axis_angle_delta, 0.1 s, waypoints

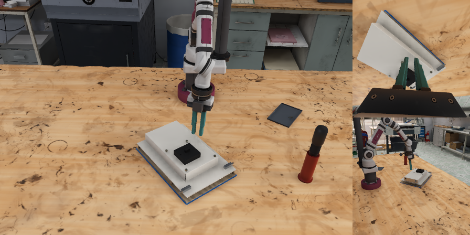R 390 -3 102, 10 -4 -99, 30 95 -1, 15. Camera 1276 -46 815, -80 -3 -60, -4 100 0

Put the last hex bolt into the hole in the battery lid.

position: -1.0 2.7 -0.1; rotation: 0.07 0.05 1.00 5.3
